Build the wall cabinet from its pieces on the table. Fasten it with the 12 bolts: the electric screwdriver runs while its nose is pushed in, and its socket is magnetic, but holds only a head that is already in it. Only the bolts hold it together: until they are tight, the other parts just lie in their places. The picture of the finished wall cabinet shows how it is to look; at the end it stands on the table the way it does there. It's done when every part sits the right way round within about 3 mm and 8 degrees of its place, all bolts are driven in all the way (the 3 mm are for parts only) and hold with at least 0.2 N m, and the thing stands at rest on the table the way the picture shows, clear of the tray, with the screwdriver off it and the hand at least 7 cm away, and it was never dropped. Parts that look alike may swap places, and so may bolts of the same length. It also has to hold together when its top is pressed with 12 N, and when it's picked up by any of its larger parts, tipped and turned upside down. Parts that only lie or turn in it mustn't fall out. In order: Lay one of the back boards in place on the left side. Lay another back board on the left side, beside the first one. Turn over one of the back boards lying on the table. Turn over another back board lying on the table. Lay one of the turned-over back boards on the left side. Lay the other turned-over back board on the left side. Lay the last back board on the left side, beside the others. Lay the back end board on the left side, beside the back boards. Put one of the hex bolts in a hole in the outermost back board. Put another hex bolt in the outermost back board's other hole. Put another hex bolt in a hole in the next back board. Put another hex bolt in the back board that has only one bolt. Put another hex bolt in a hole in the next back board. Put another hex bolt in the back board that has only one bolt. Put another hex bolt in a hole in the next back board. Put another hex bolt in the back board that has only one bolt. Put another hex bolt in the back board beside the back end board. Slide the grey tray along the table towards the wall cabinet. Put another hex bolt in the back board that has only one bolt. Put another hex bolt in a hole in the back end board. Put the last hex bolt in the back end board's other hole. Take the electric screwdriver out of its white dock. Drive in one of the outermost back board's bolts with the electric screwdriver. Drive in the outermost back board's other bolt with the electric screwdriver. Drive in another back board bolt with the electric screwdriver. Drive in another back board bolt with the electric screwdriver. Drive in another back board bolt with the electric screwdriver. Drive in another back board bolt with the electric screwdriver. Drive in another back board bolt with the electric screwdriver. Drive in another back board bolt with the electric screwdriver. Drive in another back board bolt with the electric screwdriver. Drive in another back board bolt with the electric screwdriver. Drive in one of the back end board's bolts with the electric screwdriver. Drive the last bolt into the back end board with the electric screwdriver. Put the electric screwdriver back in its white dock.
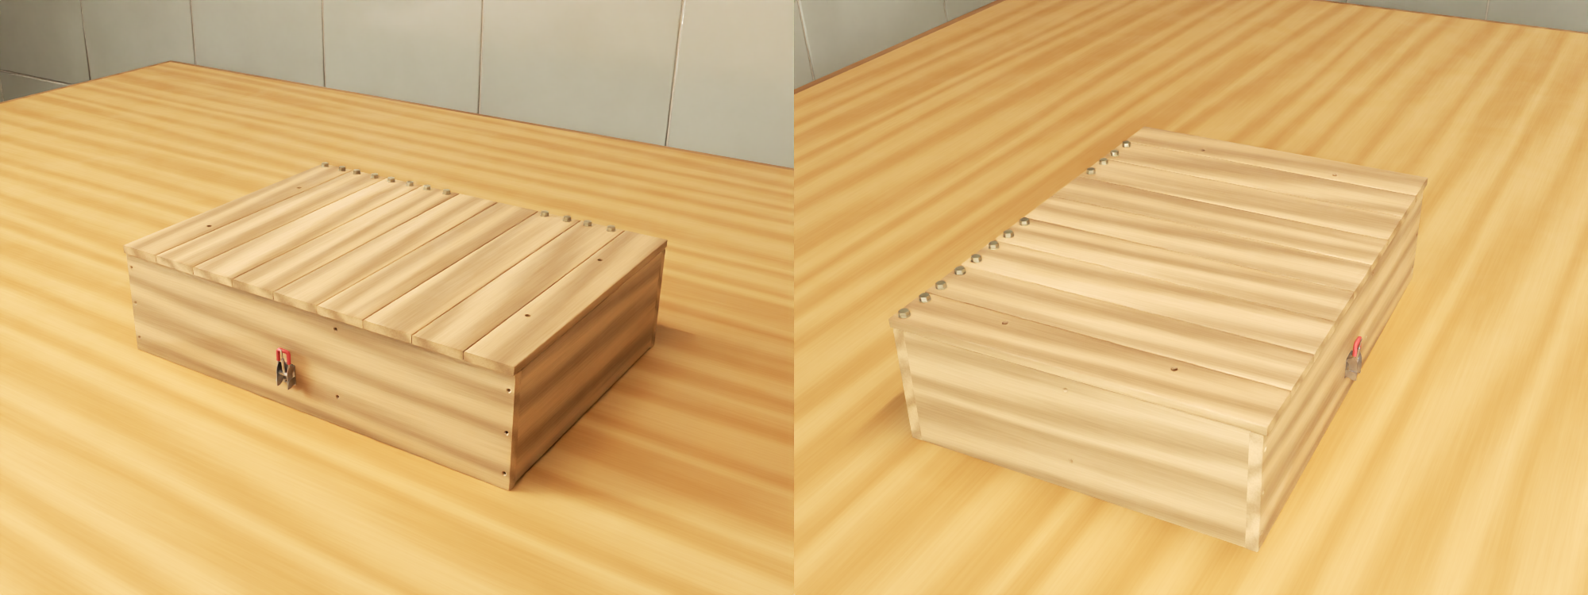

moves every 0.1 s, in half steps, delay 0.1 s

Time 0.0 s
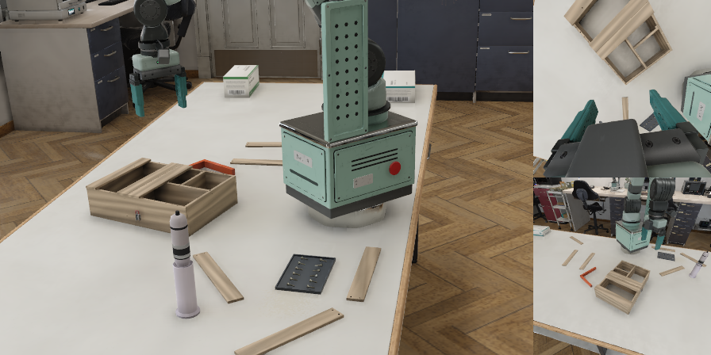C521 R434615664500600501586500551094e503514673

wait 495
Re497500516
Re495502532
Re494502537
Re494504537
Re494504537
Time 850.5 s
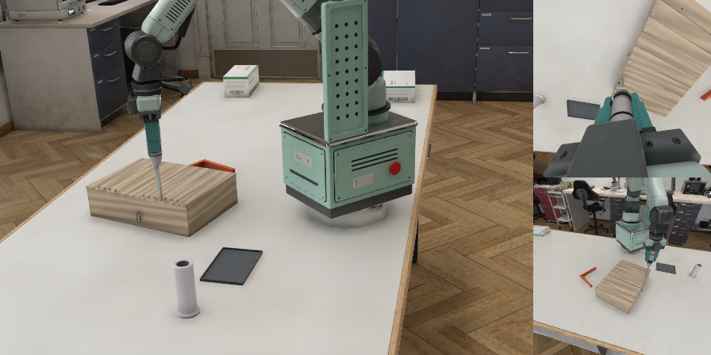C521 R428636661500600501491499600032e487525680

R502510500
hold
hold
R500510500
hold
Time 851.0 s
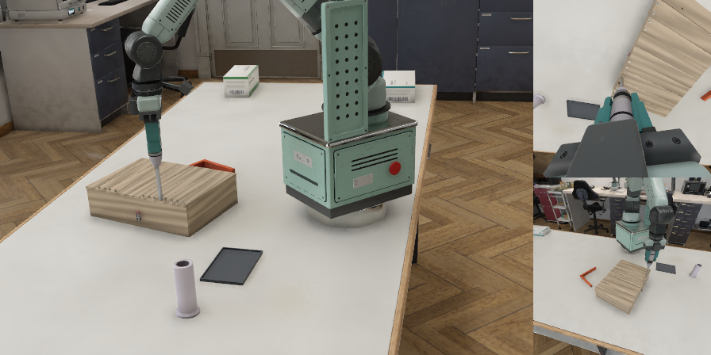C521 R428637661500600501491499600032e487525680

hold
hold
hold
hold
hold
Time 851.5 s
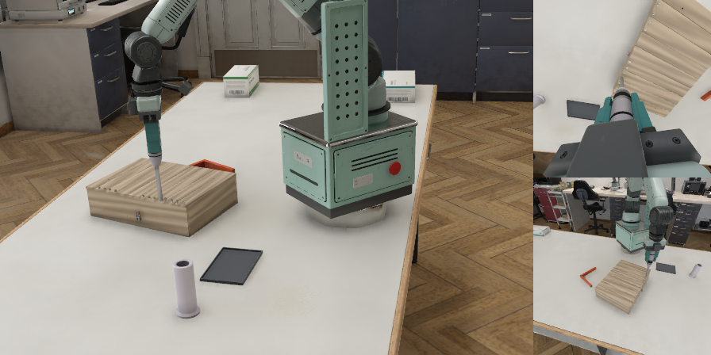C521 R428637661500600501491499600032e487525680

hold
hold
hold
hold
hold
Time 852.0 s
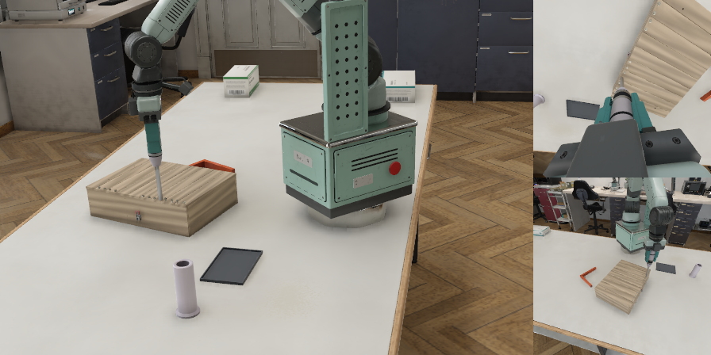C521 R428637661500600501490499599032e487525680

R502510500
hold
hold
R500510500
hold
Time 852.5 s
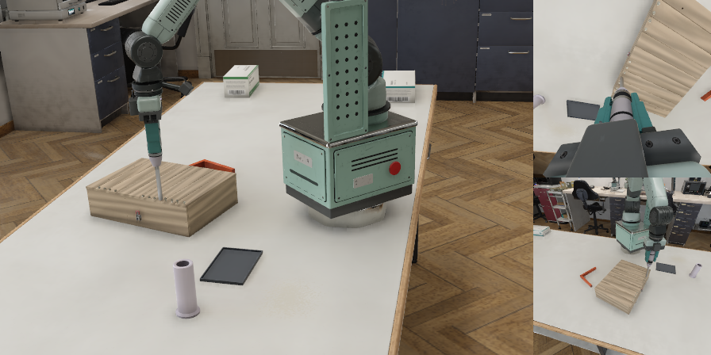C521 R428637661500600501491499600032e487525680

hold
hold
hold
hold
hold
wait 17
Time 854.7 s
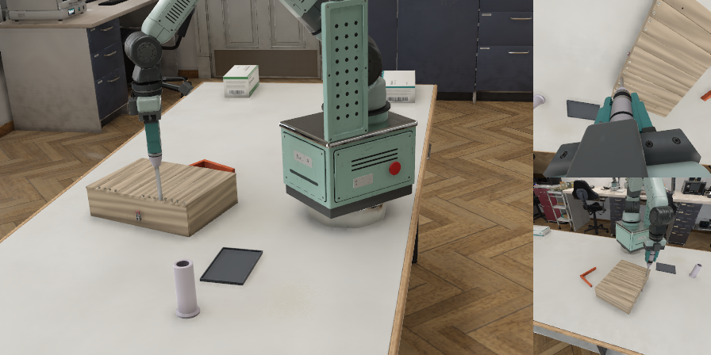C521 R428637661500600501491499600032e487525680

hold
hold
hold
hold
hold
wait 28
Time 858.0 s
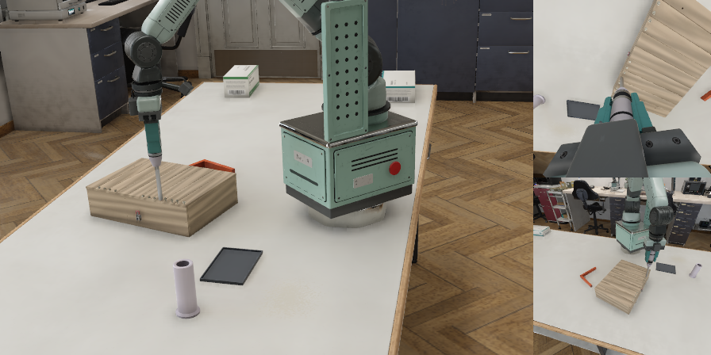C521 R428637661500600501491499600032e487525680

hold
hold
hold
hold
R502510500
R504504501
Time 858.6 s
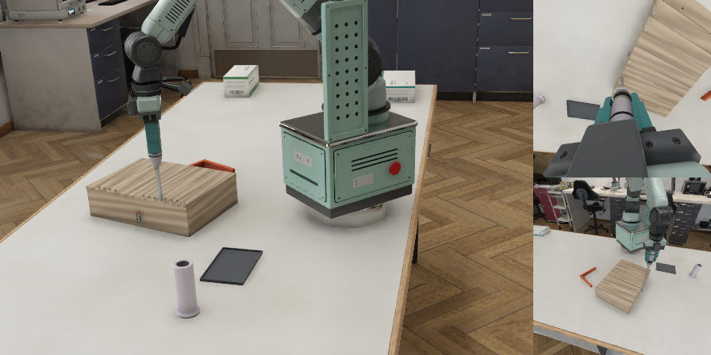C521 R428637661500600501491499600032e487525680

R504480501
R505460497
R514470490
R520492487
R513506492
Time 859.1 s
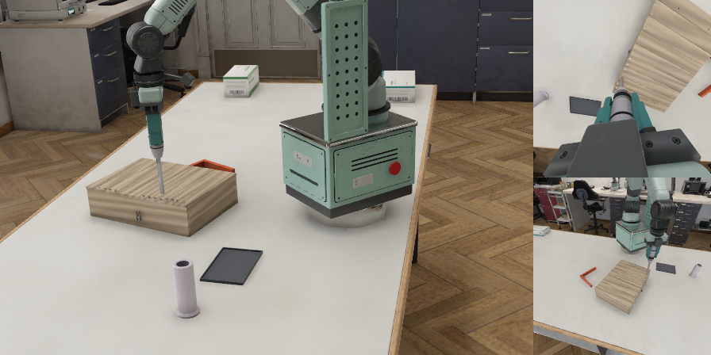C521 R430632660500600501491500600032e490522680

R504508499
hold
hold
hold
hold
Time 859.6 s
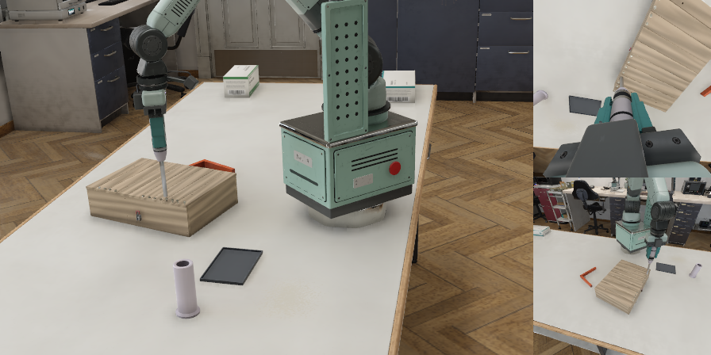C521 R431633659500600501491500600032e491522679

hold
hold
hold
hold
hold
